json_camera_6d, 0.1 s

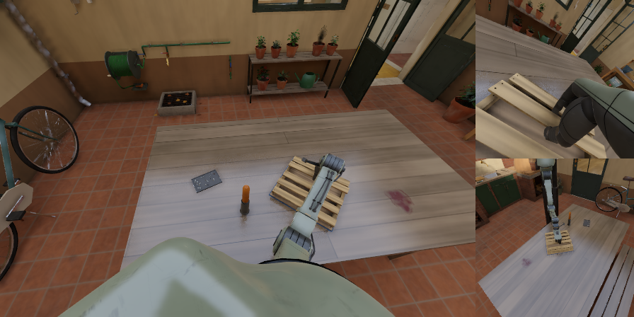R 413 84 931, -2 63 78, 60 -62 52, 18, tips 19 29 149, 20 78 150, 8 54 76, -13 51 68. Base. Head 50 50. Camera 845, 0 -64 -77
{"arm": {"position": [0.413, 0.084, 0.931], "rotation": [-0.803, -0.472, 0.363, 0.595, -0.616, 0.516], "gripper": 0.018, "thumb": [0.019, 0.029, 0.149], "index": [0.020, 0.078, 0.150], "middle": [0.008, 0.054, 0.076], "ring": [-0.013, 0.051, 0.068]}, "base": [0.000, 0.000, 0.000], "head": [0.871, 0.872]}

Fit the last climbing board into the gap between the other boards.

{"arm": {"position": [0.414, 0.092, 0.942], "rotation": [-0.803, -0.483, 0.350, 0.596, -0.614, 0.518], "gripper": 0.003, "thumb": [0.020, 0.037, 0.147], "index": [0.021, 0.071, 0.148], "middle": [0.008, 0.054, 0.076], "ring": [-0.013, 0.050, 0.068]}, "base": [0.000, 0.000, 0.000], "head": [0.868, 0.873]}
